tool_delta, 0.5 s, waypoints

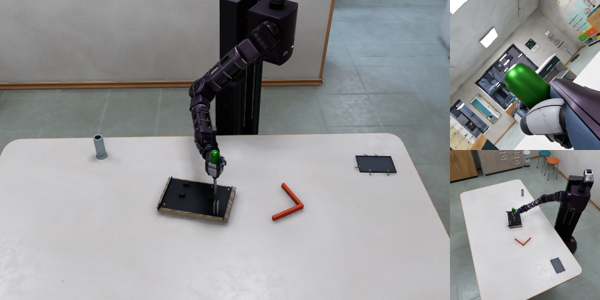R 16 1108 1158, 79 -8 -61, -62 -10 -78, 0, tips 30 54 86, 17 31 58, 5 29 58, -8 26 54, -18 26 52. Base. Camera 1328, 0 66 75, 100 -1 0

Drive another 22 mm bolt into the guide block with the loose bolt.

R511395621514460549500t499501498i500508488m499511493r499510492l500508488 B500500500
